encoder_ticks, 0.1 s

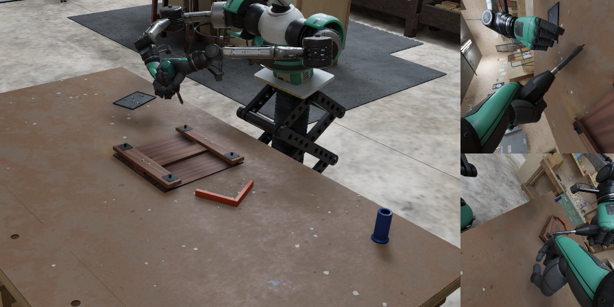R joints 92 52 -80 94 115 -59 -68, 560 -110 822, 19 13 -97, -12 99 11, 0, tips 17 37 107, 18 58 108, 6 43 72, -10 40 66, -21 39 60. L joints 121 40 -106 97 72 -25 -34, 684 37 937, 81 3 -59, -2 100 1, 0, tips 36 -65 103, 20 -36 73, 6 -34 73, -9 -30 70, -21 -28 69. Torso joints 142. Base. Camera 1787 1590 1714, -60 -65 -47, -75 66 5
3095,2634,1142,3115,3358,1373,1272,0,17,37,107,18,58,108,6,43,72,-10,40,66,-21,39,60,3421,2500,839,3149,2873,1763,1663,0,36,-65,103,20,-36,73,6,-34,73,-9,-30,70,-21,-28,69,142,0,0,2048

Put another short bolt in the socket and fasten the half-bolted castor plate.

3093,2639,1149,3030,3386,1300,1287,0,17,37,107,18,58,108,6,43,74,-10,40,65,-21,39,60,3424,2519,854,3247,2578,1629,1908,0,34,-74,96,22,-44,52,5,-43,51,-11,-39,46,-23,-40,44,142,0,0,2048
